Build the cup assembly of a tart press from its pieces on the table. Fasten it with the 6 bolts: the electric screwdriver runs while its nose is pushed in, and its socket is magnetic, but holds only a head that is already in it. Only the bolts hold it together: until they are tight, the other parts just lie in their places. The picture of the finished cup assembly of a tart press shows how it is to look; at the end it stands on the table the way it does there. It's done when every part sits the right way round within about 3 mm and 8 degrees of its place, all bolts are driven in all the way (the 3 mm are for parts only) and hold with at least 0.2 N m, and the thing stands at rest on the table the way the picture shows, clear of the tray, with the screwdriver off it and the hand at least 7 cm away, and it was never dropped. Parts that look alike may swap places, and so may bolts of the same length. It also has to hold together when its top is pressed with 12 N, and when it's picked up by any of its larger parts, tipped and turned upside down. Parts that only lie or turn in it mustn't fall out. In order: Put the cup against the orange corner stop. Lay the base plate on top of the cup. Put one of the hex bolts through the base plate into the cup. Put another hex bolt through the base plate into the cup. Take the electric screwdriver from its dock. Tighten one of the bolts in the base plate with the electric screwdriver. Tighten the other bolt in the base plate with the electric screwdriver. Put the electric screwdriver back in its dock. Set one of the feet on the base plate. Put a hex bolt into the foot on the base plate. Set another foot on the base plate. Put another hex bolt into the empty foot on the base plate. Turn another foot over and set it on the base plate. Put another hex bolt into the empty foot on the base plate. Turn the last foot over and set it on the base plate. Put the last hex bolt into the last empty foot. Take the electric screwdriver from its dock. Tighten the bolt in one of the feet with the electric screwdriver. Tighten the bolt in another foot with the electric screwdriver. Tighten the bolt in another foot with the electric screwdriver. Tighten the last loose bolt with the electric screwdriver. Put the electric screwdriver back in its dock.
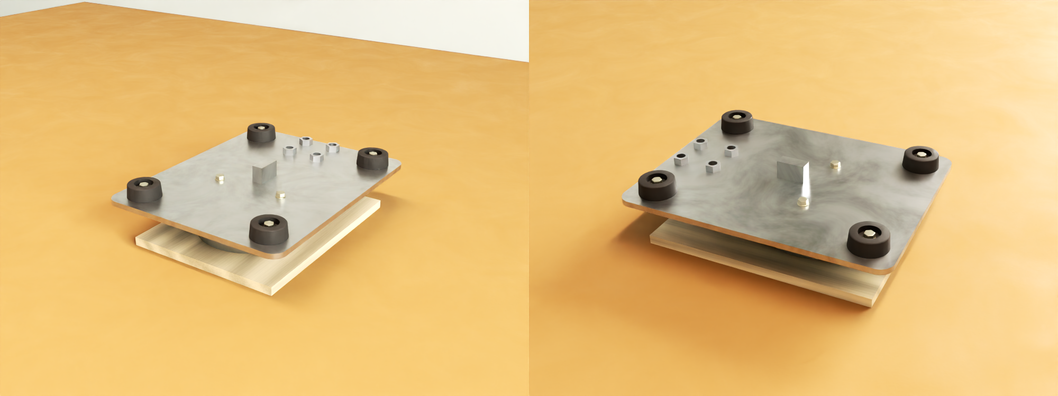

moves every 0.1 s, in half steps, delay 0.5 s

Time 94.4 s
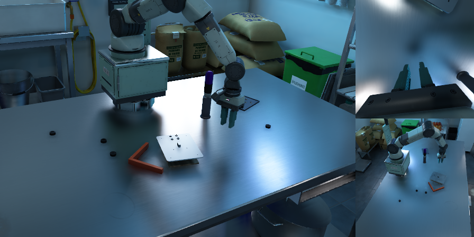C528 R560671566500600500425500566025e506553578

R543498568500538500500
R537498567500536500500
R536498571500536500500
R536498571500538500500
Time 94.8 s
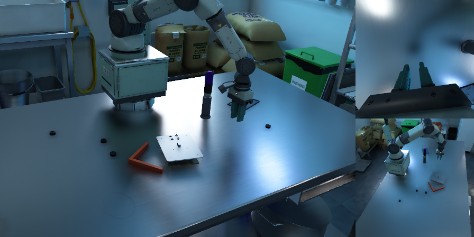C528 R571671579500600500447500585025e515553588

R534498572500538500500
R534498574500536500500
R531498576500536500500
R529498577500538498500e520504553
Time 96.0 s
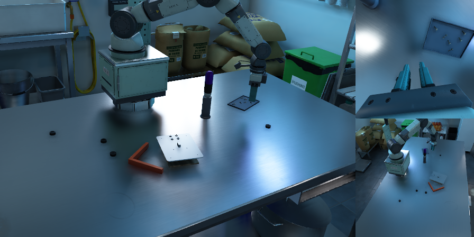C528 R594669627500600500529500596025e534556624

R504508531500514500500
R503512517500506500500
R501510504
R500506500
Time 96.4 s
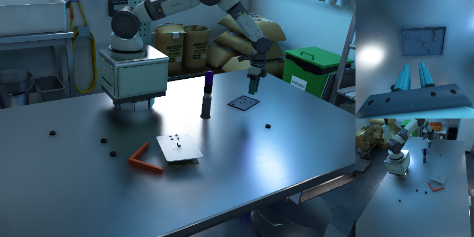C528 R598668645500600500554500584025e536557637

R500504500
hold
hold
hold
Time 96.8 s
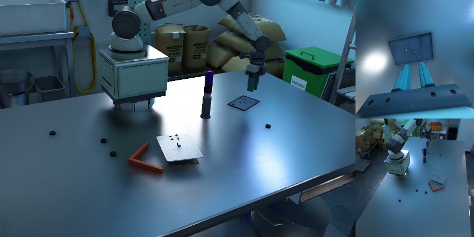C528 R598670653499600500564501577025e537559643

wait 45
R500500500500502498500
R498500500500506498500
R496502499500514500500
R494504499500522500500
R492506498500530500500
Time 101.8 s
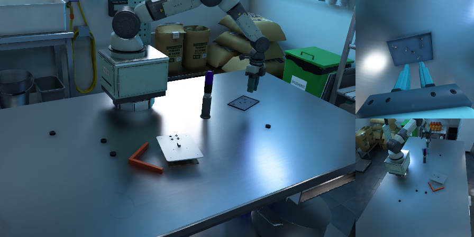C528 R598671653500600500564500577025e537560643

R492506500500534500500
R490506500500536500500
R490506498500538500500
R490508498500538500500
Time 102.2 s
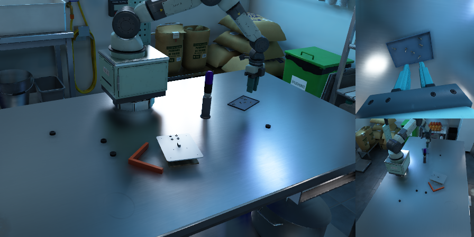C528 R598671653500600500570500571025e537559644

R490508500500538500500
R490506498500538500500
R492506498500536500500
R492506498500536500500
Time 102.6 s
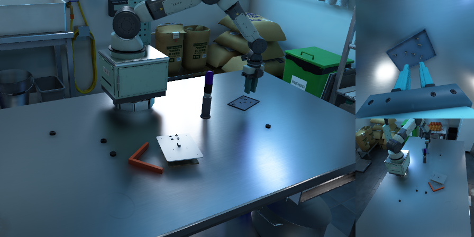C528 R596673653500600500586500551025e536558646

R490508500500536500500
R490506498500538500500
R490506500500538500500
R490508498500536500500
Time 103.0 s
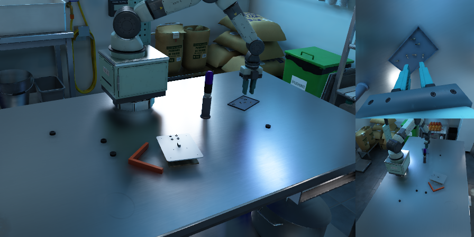C528 R594674652500600500597500524025e536558649

R490508498500536500500
R490508498500538500500
R490506500500538500500
R490506498500538502500
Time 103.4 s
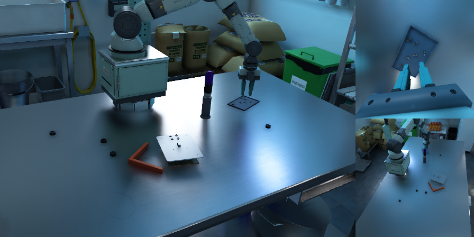C528 R592676652500600500600500495025e535558652

R492506498500536500500
R492506498500536500500
R490506498500536500500
R490508500500536500500
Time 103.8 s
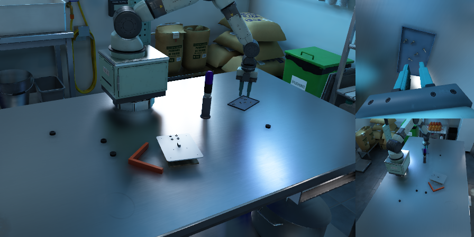C528 R590677652501600500594500467025e535558654

R490508500500536500500
R490508498500536500500
R490508498500538500500
R490506500500538500500
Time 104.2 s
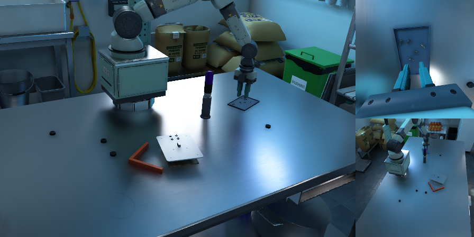C528 R588679652500600500581500442025e535558657

R492506498500536500500
R492508498500536500500
R490508500500536500500
R490508498500530502500
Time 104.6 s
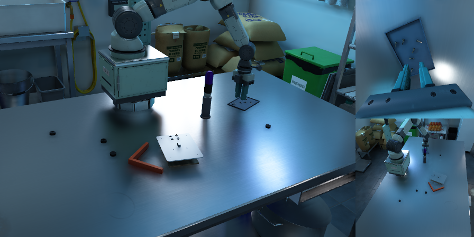C528 R585680651500600500562500421025e534558660

R494508499500522502500
R498512500500514500500
R500514500
R500512500
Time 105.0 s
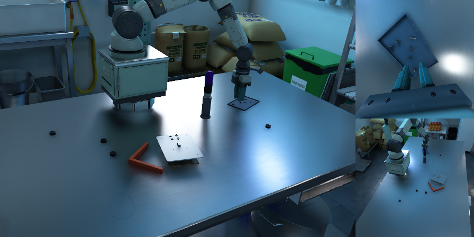C528 R583682651500600500538500407025e534559662

R500508500
hold
hold
hold
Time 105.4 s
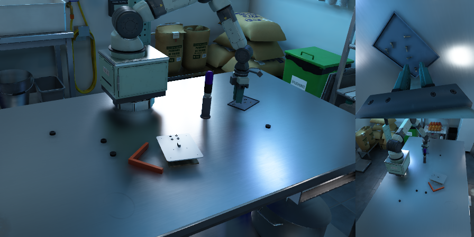C528 R582684651500600500523500403025e534561664

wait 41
R500500500500500500489
R500500500498498500500
R500502500498496500500
R498506500500496500500
R500506500
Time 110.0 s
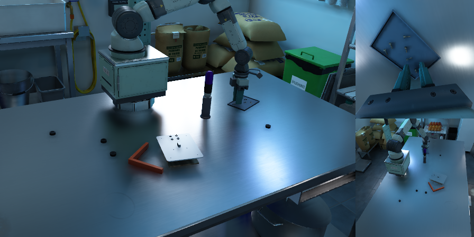C528 R582686651500600500524500403025e535562664

R500506500
R500506500
R500506500
R500506500
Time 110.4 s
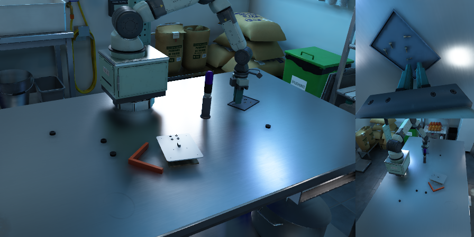C528 R582686651500600500525500403014e534562665

hold
R500504498
R500506500
R500506500
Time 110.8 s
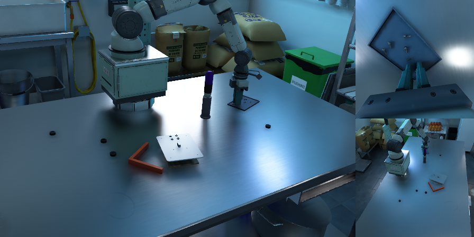C528 R582687651500600500526500403014e535563664

R500500500
hold
hold
hold
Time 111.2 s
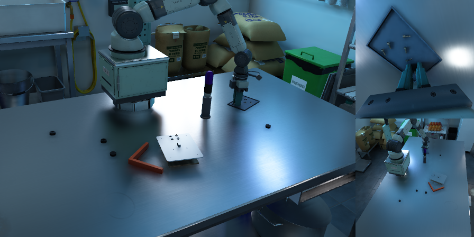C528 R582688651500600500526500403014e535564664

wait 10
R500500500500500500485
hold
hold
hold
hold
hold
hold
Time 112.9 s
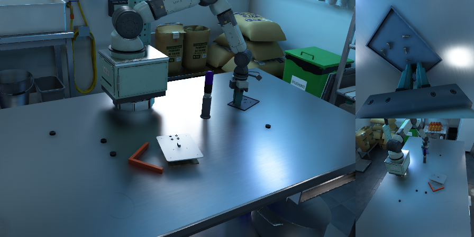C528 R582688651500600500526500403009e535564664

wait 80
R500498500
R500492502
R500482500
R498468498500498500500
R497456493500494500500
R493456484500486500500
R487456473500476500500
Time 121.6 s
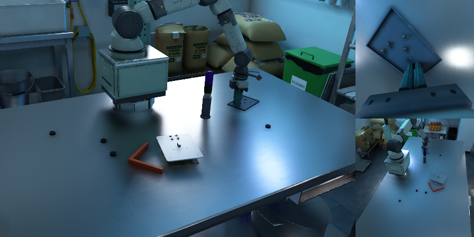C528 R582688651500600500526500403006e535564664

R483452464500468500500
R480450459500464502500
R480454459500464502500
R480456457500464500500
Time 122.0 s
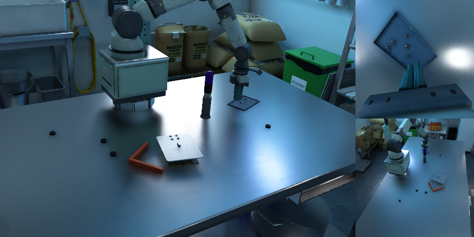C528 R582681650500600500529500404006e533559664

R480460457500464500500
R481462455500462502500
R481464455500462502500
R480464457500464500500
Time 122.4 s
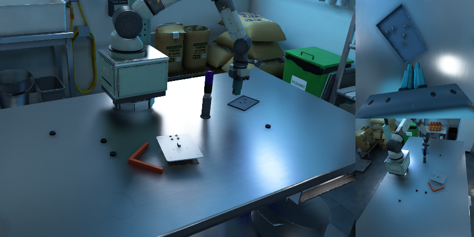C528 R578670642500600500552500414006e530549657

R480466459500462500500
R478466457500462500500
R480468457500464500500
R480470457500464500500
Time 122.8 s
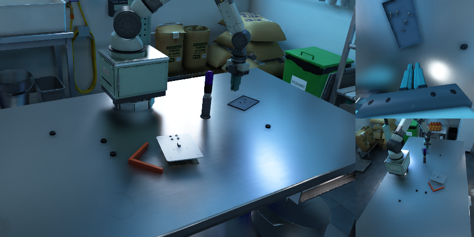C528 R573661632500600500574500432006e525540649

R480474459500462502500
R480476457502462500500
R481476455506464499500
R480478457510466500500
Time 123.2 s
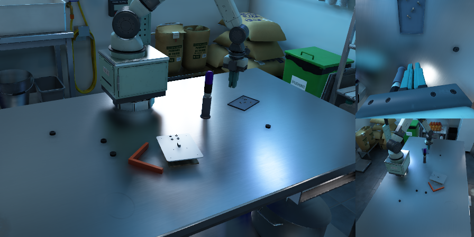C528 R569654623501600500590499456006e520533640

R482482459512466500500
R484484460514466501500
R482486459514466501500
R480488459516466501500
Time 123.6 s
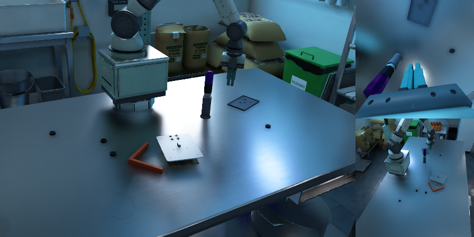C528 R564648613501600501599500483006e515528632

R481488461516466503500
R481490461515466505500
R481492461517468506500
R481494461519468508500
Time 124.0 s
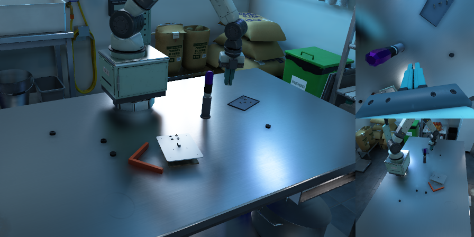C528 R560644604499599510600500509006e510526620

R481494461516468510500
R481496463516468510500
R481498463516468511500
R483500464516468513500
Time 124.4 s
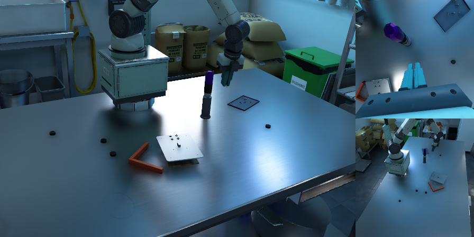C528 R556642596492597521594500535006e507527609

R483500464516468513500
R483502464514468513500
R483504462513468515500
R483504462513470517500
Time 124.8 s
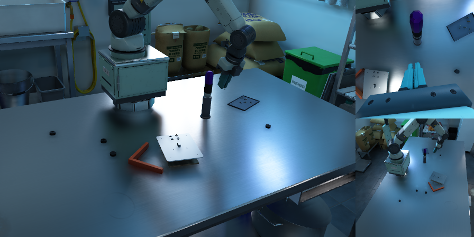C528 R552640587480593530583500556006e507533600

R483506464510470519500
R483506466510468519500
R483508466510468519500
R483510464508470520500
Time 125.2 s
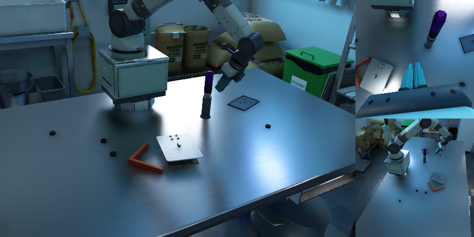C528 R548640579463587533566500575006e511542593

R483510464506470520500
R485510466506468520500
R483514464506468520500
R483516464504468521500
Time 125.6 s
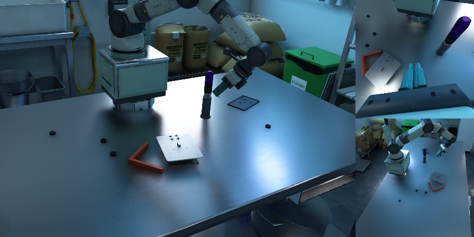C528 R544641571444577530547500588006e516552589

R483516464502468521500
R483516464500468520500
R481518463500468520500
R483520466500468518500
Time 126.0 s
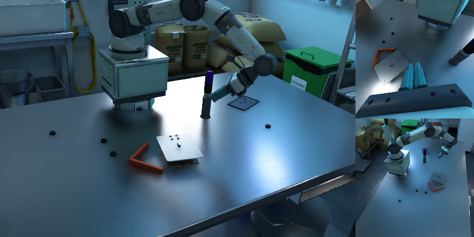C528 R540644563427566519525500597006e521563588

R483522464498466518500
R483520462496466518500
R483522462494466517500
R481524461494468517500
